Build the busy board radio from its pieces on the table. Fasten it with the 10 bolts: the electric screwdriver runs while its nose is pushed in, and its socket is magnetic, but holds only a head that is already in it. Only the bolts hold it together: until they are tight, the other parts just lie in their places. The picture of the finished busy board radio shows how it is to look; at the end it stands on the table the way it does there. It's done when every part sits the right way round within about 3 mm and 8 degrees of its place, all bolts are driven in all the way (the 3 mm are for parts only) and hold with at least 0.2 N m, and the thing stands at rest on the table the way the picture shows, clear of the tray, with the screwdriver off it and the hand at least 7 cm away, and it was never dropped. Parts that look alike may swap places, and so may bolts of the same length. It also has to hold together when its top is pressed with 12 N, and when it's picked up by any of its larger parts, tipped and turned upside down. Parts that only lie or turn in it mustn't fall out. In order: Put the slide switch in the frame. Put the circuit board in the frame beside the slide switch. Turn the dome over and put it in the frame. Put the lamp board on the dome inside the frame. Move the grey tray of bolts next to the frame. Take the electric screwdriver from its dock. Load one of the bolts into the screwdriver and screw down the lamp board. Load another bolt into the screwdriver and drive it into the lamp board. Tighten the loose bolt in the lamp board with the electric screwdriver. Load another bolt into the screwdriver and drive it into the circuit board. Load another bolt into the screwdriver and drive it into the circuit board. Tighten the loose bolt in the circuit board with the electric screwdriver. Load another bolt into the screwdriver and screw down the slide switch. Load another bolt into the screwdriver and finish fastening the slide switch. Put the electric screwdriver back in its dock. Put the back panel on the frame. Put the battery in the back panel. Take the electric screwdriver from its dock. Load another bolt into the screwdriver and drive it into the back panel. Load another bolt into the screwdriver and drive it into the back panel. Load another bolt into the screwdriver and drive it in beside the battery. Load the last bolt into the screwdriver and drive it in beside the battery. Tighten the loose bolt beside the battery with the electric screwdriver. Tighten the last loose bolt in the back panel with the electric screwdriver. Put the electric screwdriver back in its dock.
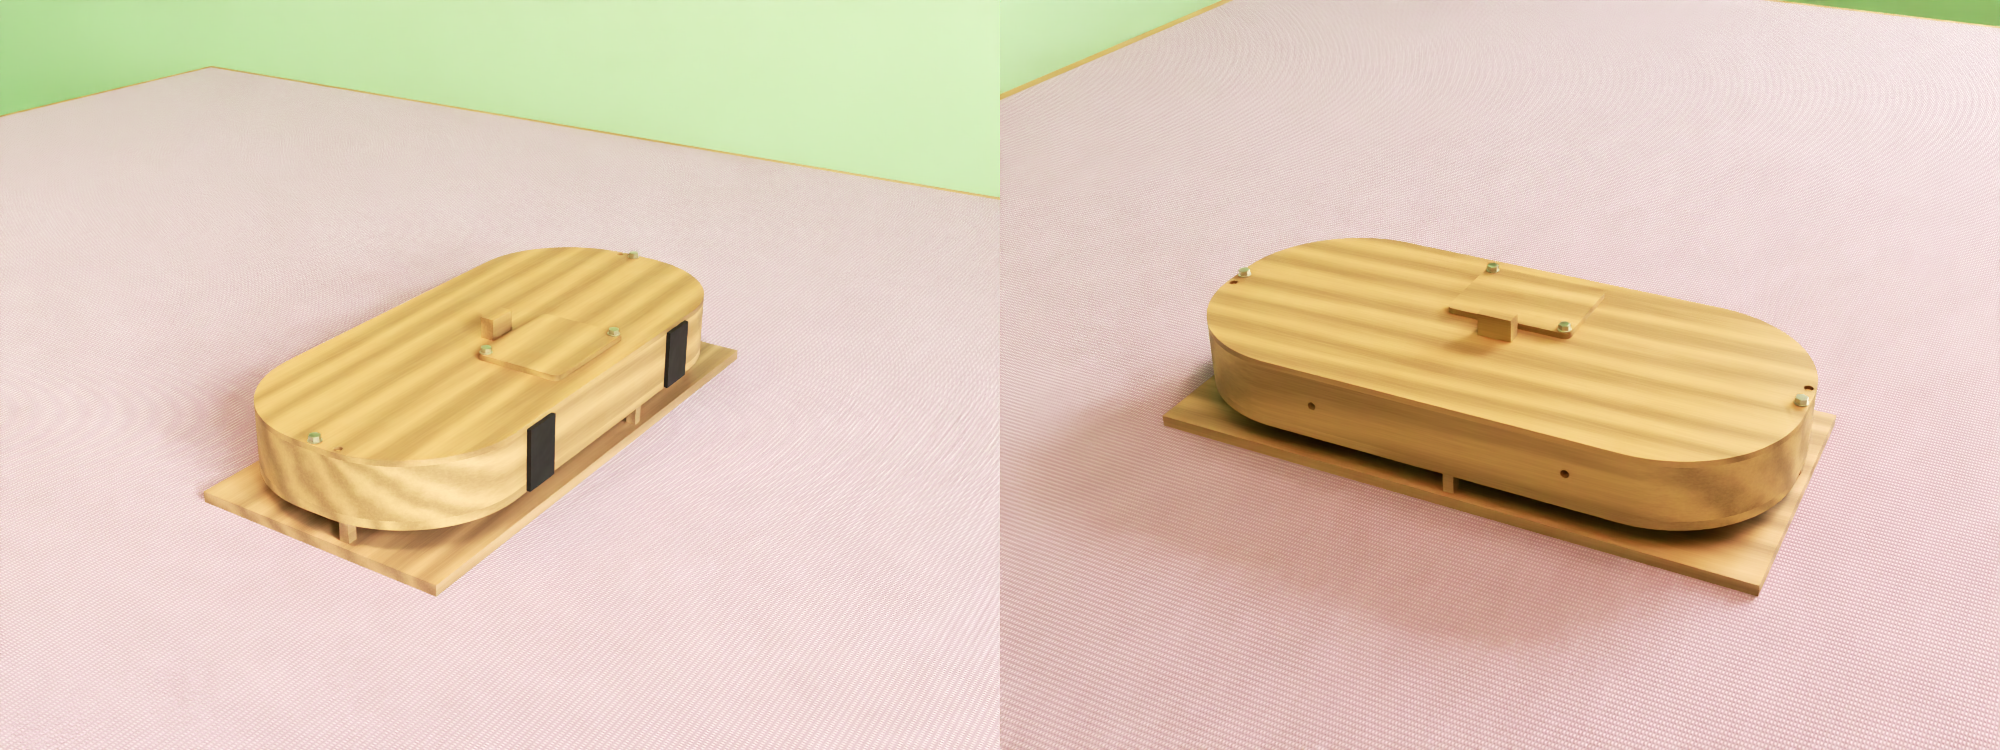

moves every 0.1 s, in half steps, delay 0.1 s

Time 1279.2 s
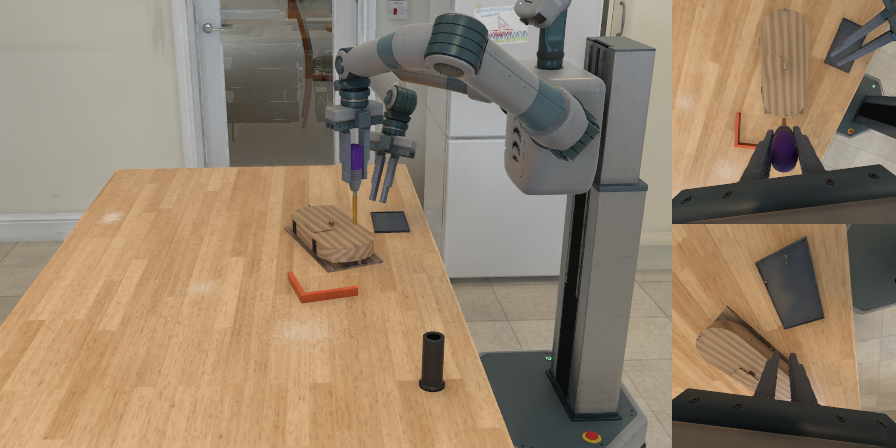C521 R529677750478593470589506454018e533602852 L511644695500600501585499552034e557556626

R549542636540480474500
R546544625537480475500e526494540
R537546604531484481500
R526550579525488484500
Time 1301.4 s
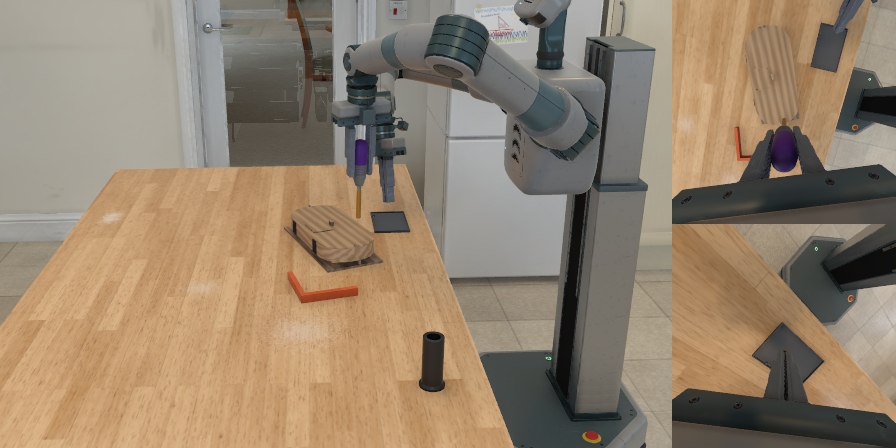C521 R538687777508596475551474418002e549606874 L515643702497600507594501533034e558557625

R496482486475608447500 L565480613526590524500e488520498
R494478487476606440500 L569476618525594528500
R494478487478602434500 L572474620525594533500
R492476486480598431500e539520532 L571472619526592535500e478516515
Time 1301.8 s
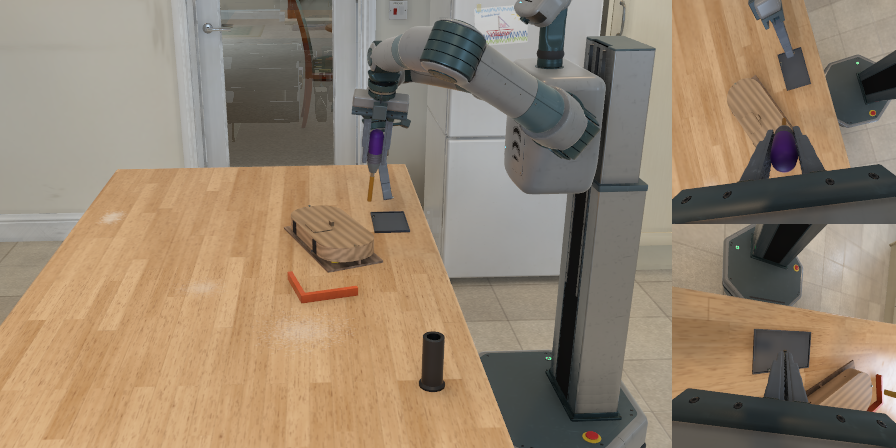C521 R537684775515588455484457411002e557611883 L525640721491597523598513484034e556559625

R495478485483594426500 L568478615523588536500
R492478486483590421500 L564484610520582537500
R494478487486582420500 L553498597518566533500
R493478489487574426500 L538510584515550527500e465514542
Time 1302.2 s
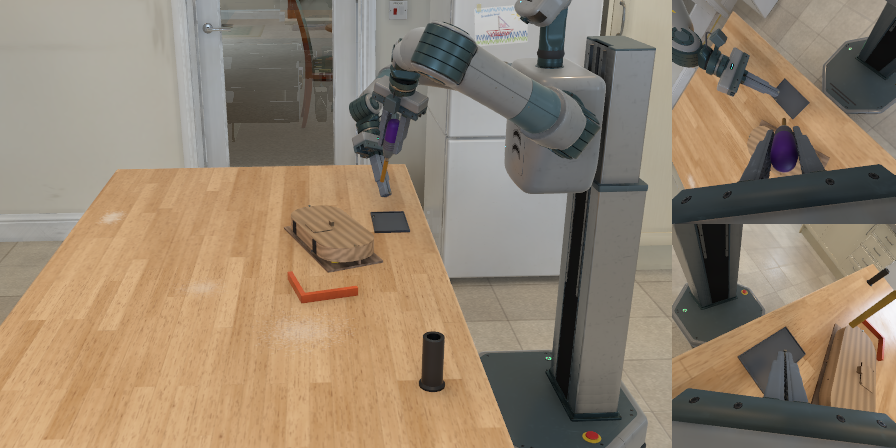C521 R536681773520574436426469440002e563614888 L536637739487591540575535444034e552561628

R494482490490558437500 L522526566509532517500
R498488492493542452500 L509538549506518510500
R499492493496524470500 L500544537
R500494496497512485500 L497544530
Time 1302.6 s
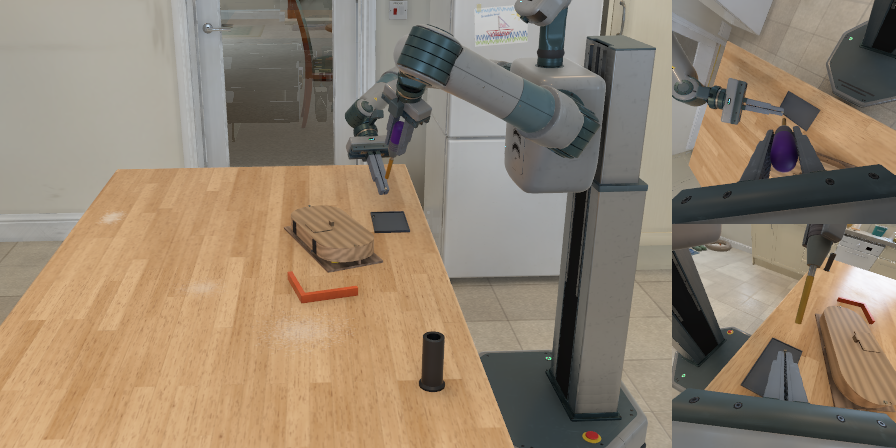C521 R534679772522563425405496469002e567617890 L539642751487587547560545434034e546563635

L497534521
L498526515
L501514507
hold
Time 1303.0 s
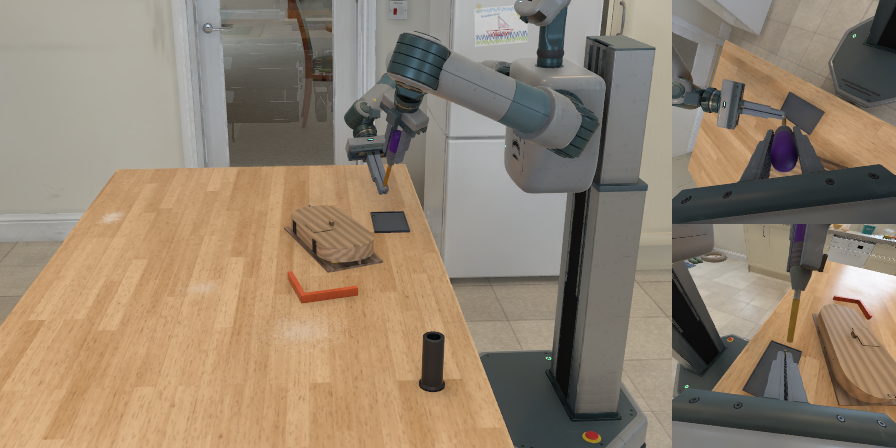C521 R534678772522561424404500472002e567618890 L538648754486587548559546433034e541566640

hold
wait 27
L503498499500500500490
L503500502
L506502506
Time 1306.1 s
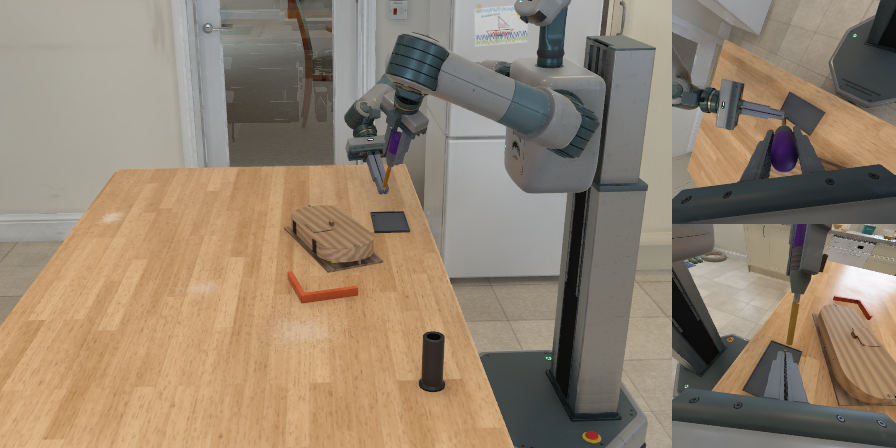C521 R534678772522561424404500472002e567618890 L538649755486587548559546433034e541567641

L507504508
L506506510
L504506509e497500514
Re497496498 L503506506
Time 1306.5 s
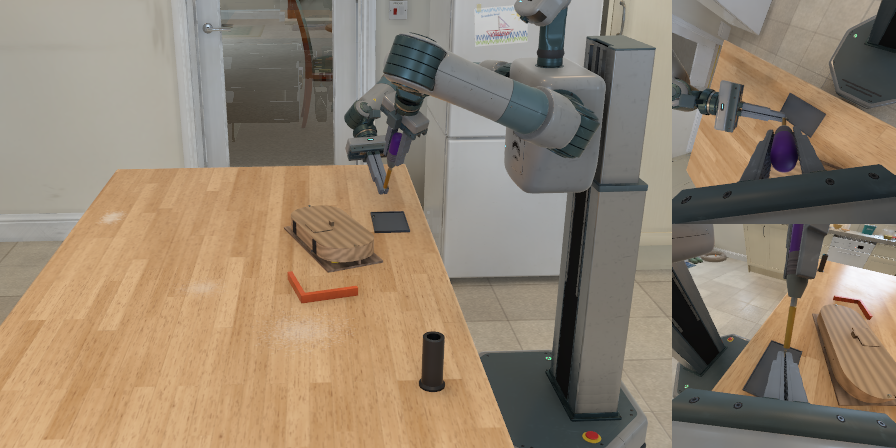C521 R534678772522561424404500472002e567618890 L539650756487587547559545433034e540567643

L502504504
L502504504
L501508503
L501508503
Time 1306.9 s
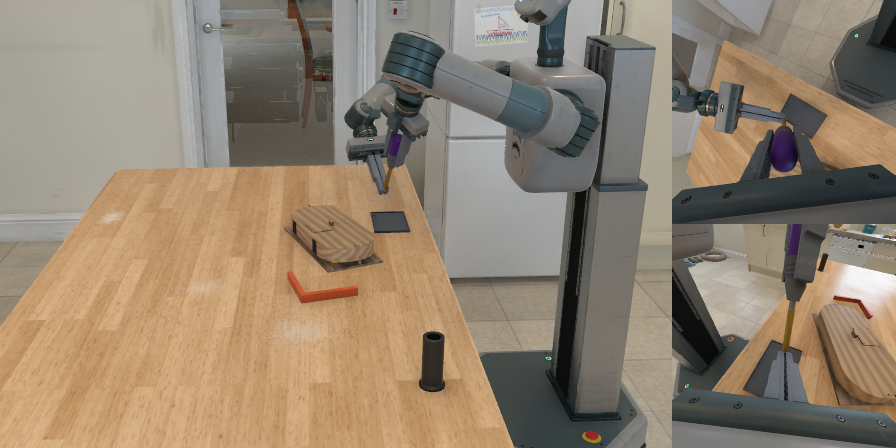C521 R534679772522561424404500472002e567617890 L539651758486587548559546433034e539567645

L500508504
hold
L501506503
hold
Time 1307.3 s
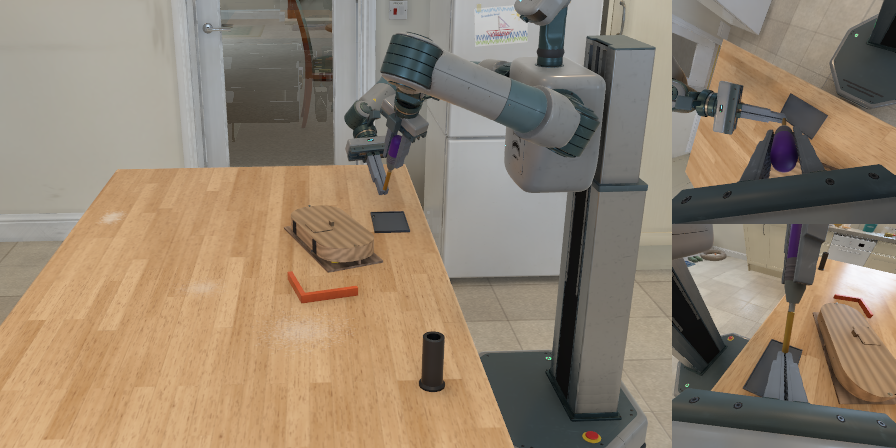C521 R534679772522562425404500472002e567617890 L538652758486587547559545433034e539567646

hold
L503500499
L504496498
L505492496
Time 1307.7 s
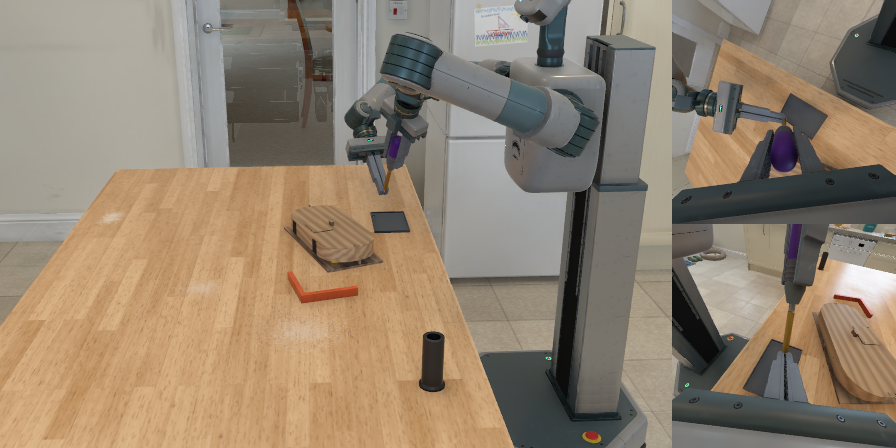C521 R534679772522562425404500472002e567617890 L538652758487587547559545433034e538568646

L503492495
L502492497
hold
hold
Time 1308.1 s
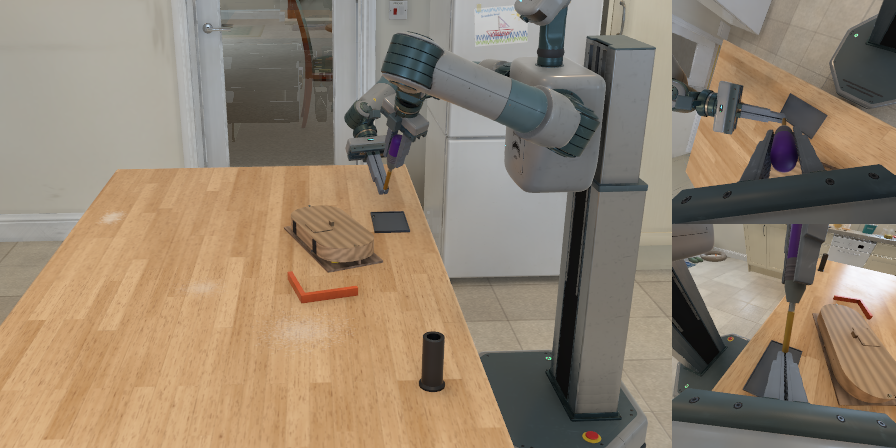C521 R534678772522561424404500472002e567617890 L539651758487587547559545433034e539567645

L503496499
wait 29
L504494498
hold
hold
hold
hold
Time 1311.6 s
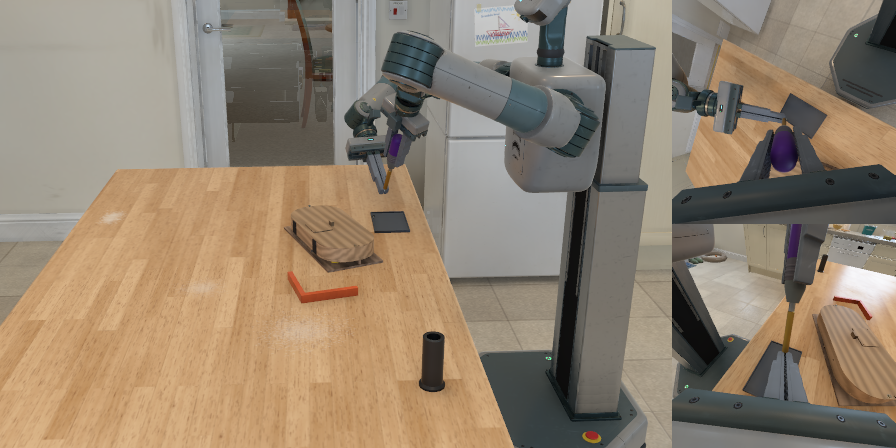C521 R534678772523561424404500472002e567617890 L539651758486587547559545433034e539567645

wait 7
L501498498
L500502500
hold
hold
L503500499502500501500
hold
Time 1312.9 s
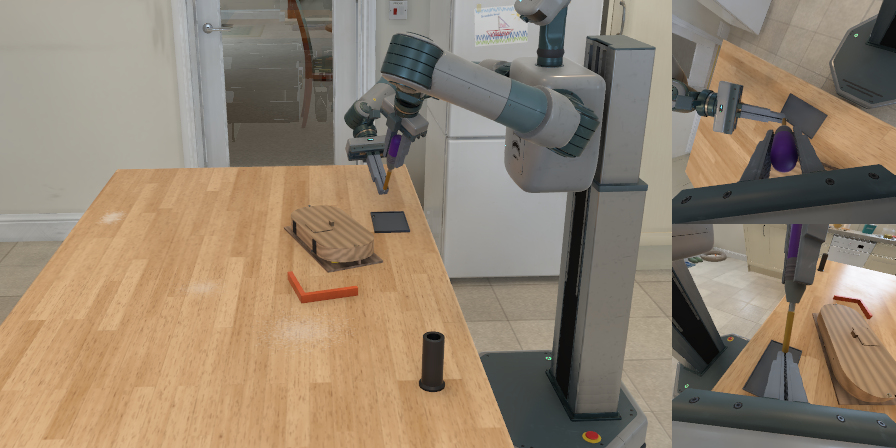C521 R534678772522561424404500472002e567617890 L538652758487587547559545433034e539567645

L504496498
hold
L502494497
hold
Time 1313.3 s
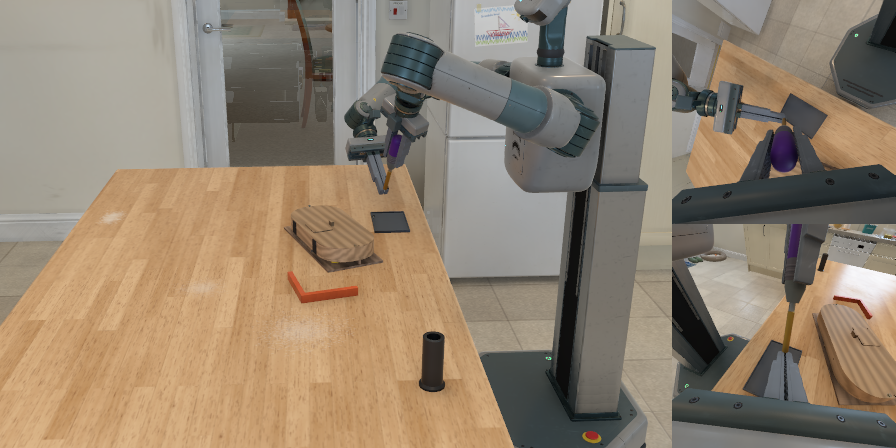C521 R534678772522561424404500472002e567617890 L539651758486587547559546433034e539567645

hold
R504500498500500500514
R503500499502500501512
hold
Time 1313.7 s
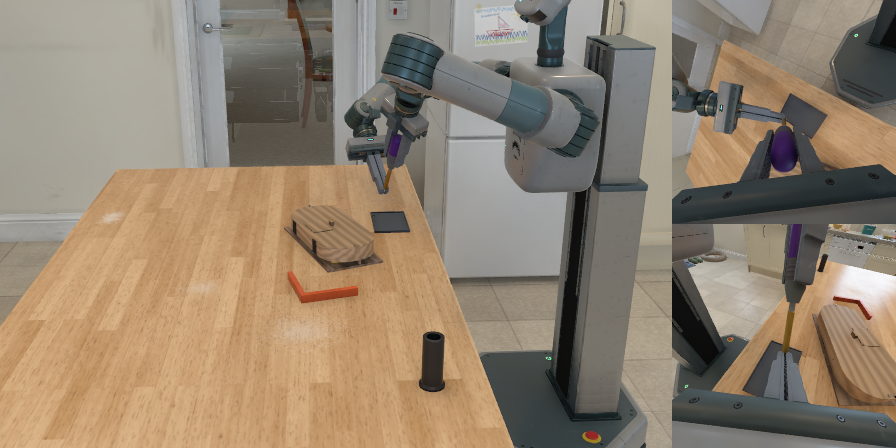C521 R534678772522561424404500472007e567617890 L539651757487587548559546433034e539567645

R501498498
hold
hold
hold
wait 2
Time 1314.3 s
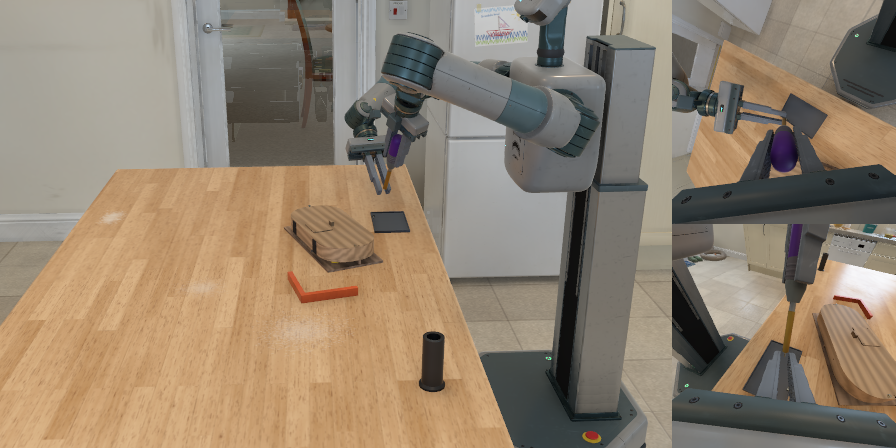C521 R534678772522562424404500472014e567617890 L538651758486587548559546434034e539567645

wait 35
L503492495
L505486491
R502496501 L503476483498498499500
R499494506499500502517 L499468474497496498500
R493492508502498508500 L482466462494490494500
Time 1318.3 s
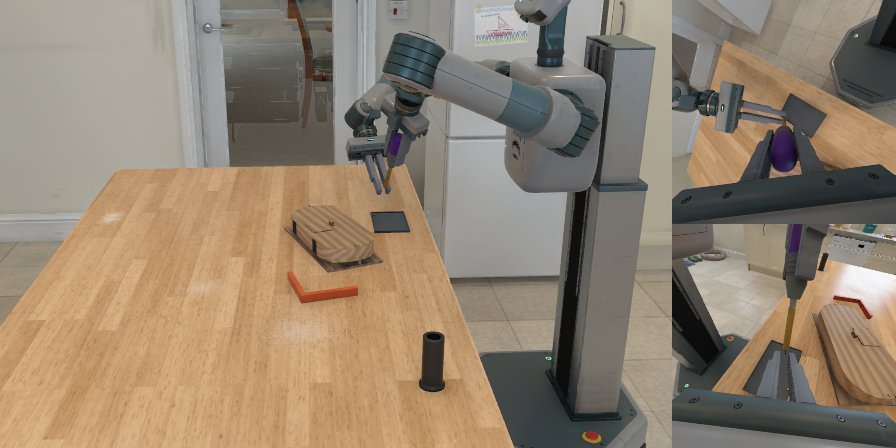C521 R534678772522562424404500472014e567617890 L539650757486587548559546434034e540567644

R485492505505496515528 L463468451493480489500
R477490484513490530500 L439476438488470481500
R466492458522484547512 L420488427483460477500e516498479
R457492427529478562500e414436433 L402498421478452474500
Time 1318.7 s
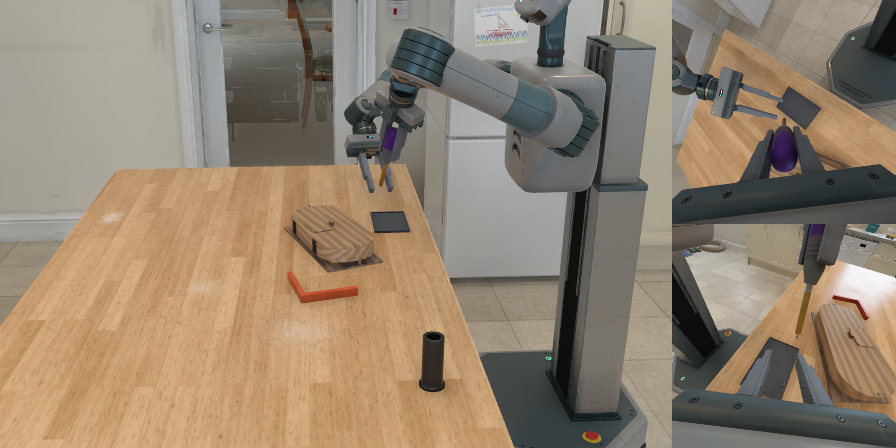C521 R532677773519565426405494470044e567615890 L533645750487590542568539438034e543565638

R450490402537472572512 L392504420475448474500
R448488390543468578500 L388504418474444476500
R448488385548464578513 L387504415473444478500
R446488384552462574500e375400307 L388502413474442481500
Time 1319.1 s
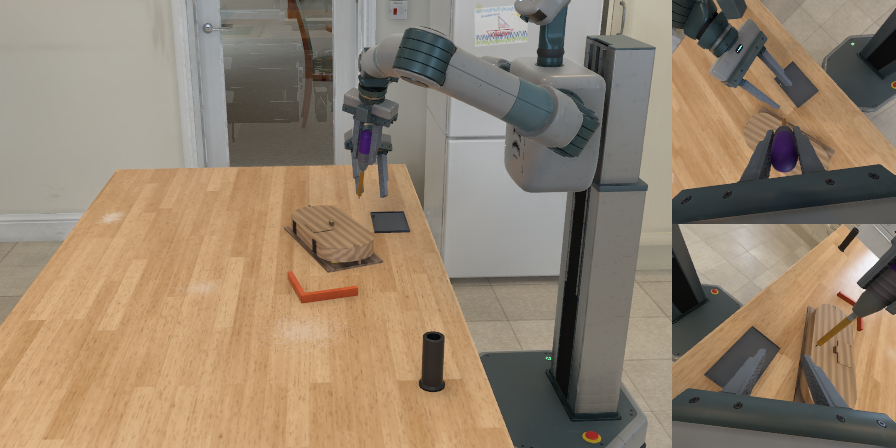C521 R524676759502582442418468452068e550603876 L516646737492596527587520456034e544564638

R446484384556460571512 L389502416473444482500e486502540
R447486387562458565500e404422265 L397506423475448488500
R446482389565458560500e425438257 L410510432475454491500
R449484392567458552512 L429518448481462494500
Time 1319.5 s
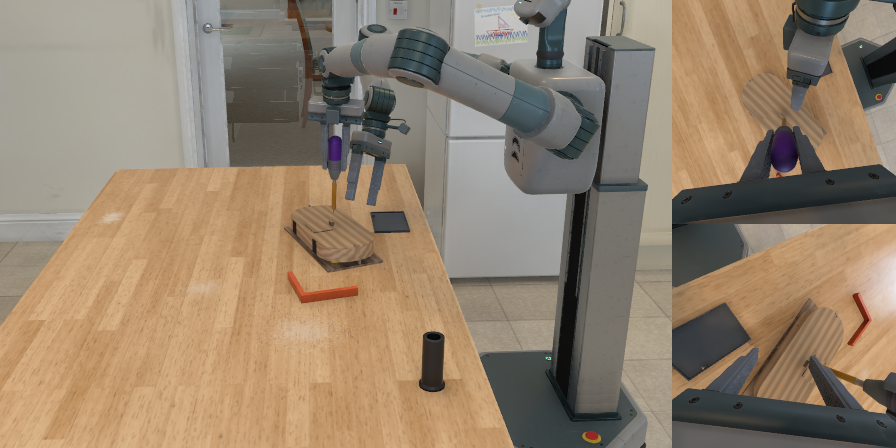C521 R516675740477592467448460425093e531588843 L498647723498599511599504483034e542564643

R452486394568460546500 L452528463486474497500
R454494407565464539505 L471532479491484500500
R460508424556470532500 L486528488
R465524448540478523500 L495518497497496501500
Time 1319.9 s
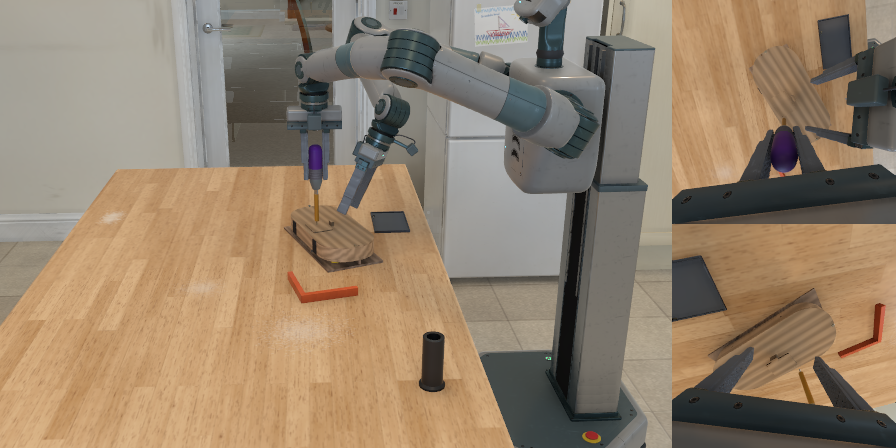C521 R507673723457590495476483405110e525578803 L488651716500600502600500501034e538566648

R471540474524488514500
R475546491512494507500
R483546502 L502500504
R489536503
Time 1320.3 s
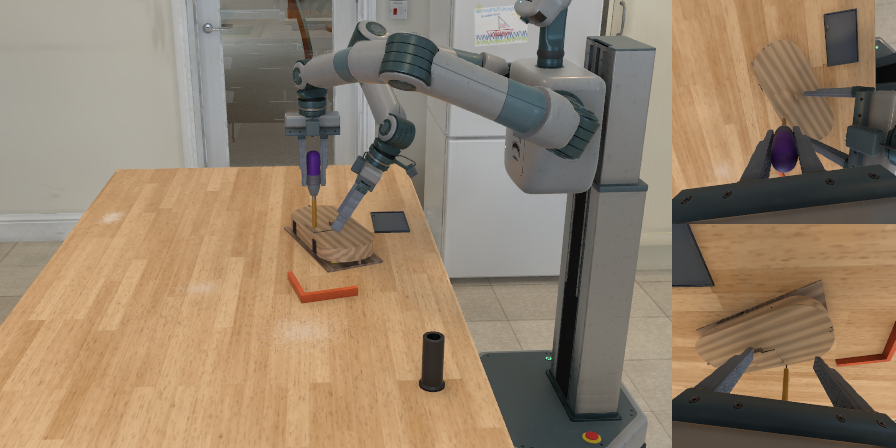C521 R501679716448585506486499401110e525580785 L487654715500600501600500502034e538567649

R496526502
R502516501
R502508501
hold
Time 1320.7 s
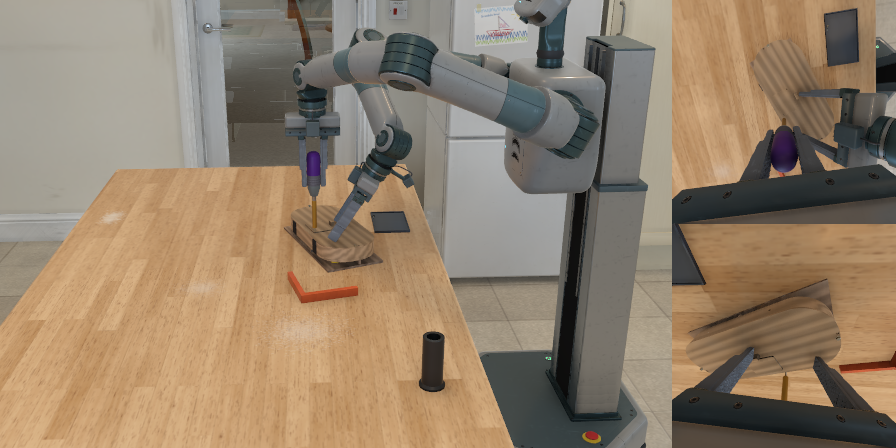C521 R500684716448585507487500401110e525584784 L487654715500600501600500502034e538567649

hold
hold
R502502501
hold
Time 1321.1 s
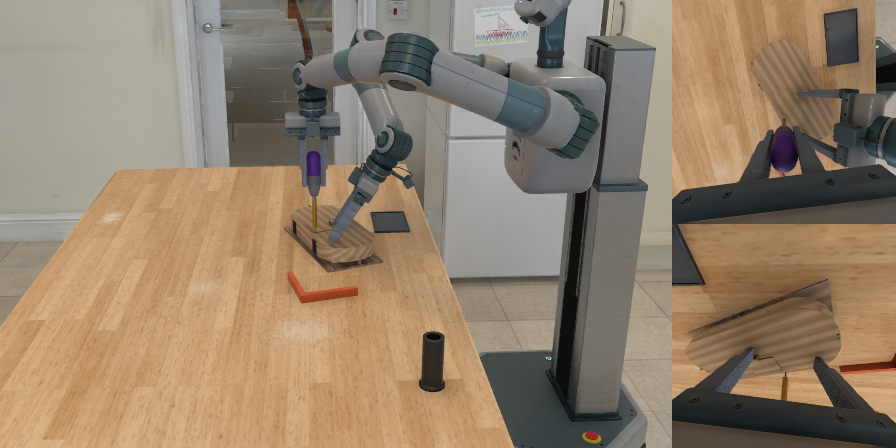C521 R500684716447585507487500401110e525584784 L487654715500600501600500502034e538567649

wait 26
L501496505
L501498510
L501498514
L502498517
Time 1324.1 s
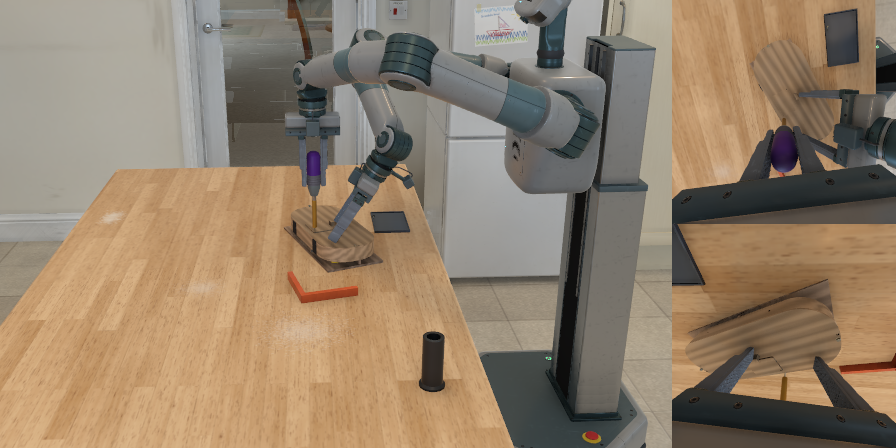C521 R500684716447585507487500401110e525584784 L487654716500600501600500502034e537568649

L501498514
hold
L501500505
hold
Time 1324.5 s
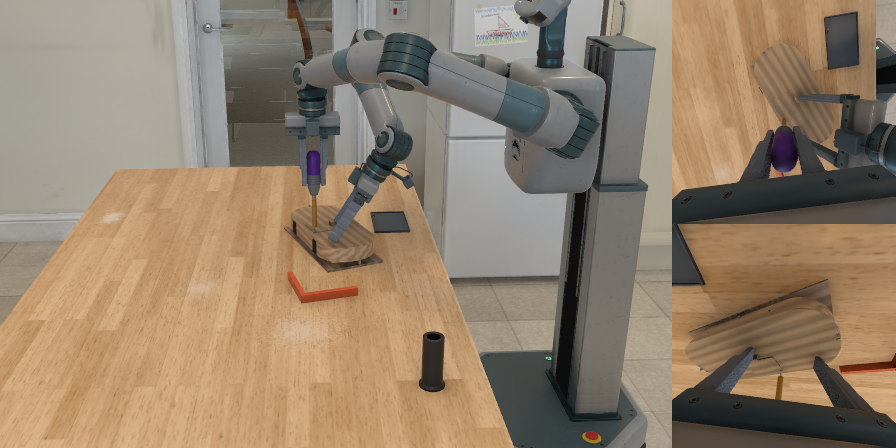C521 R500684716447585507487500401110e525584784 L487655718500600501600500502034e537568651

L501500503
L499500502
L497500501
L501498498
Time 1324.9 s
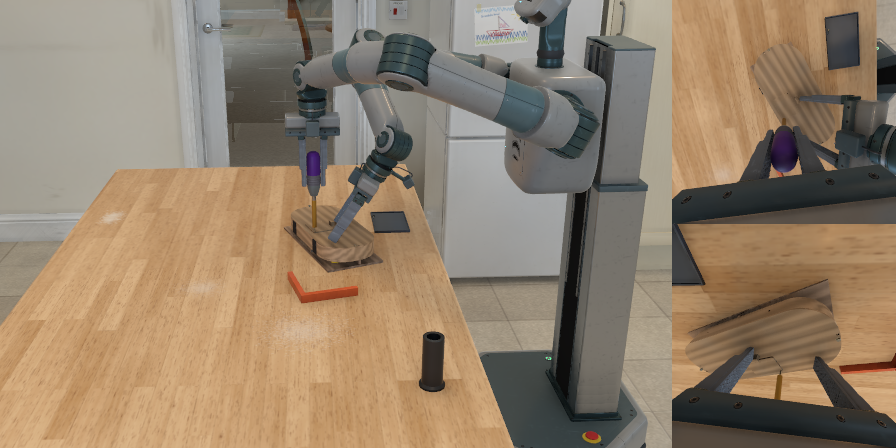C521 R500684716447585507487500401110e525584784 L487655718500600501600500502034e536568651

hold
L505498499
L507496499
L507496504
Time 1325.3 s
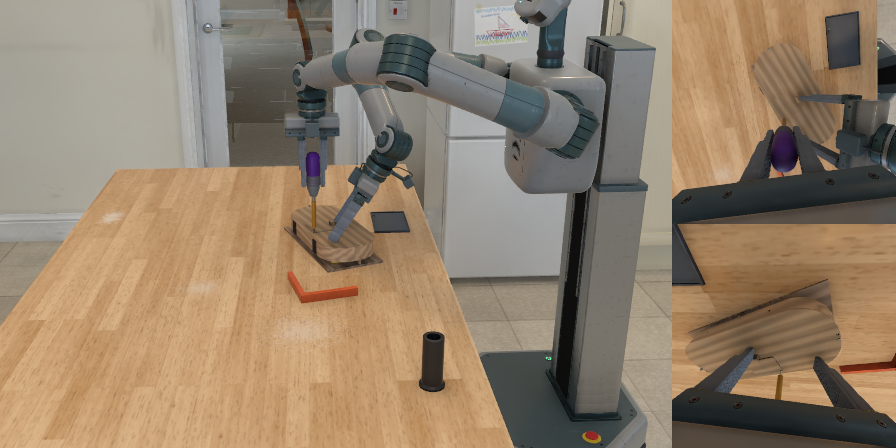C521 R500684716447585507487500401110e525584784 L487655718500600501600500502034e537568651

hold
L502496508
L499496506
L498496503
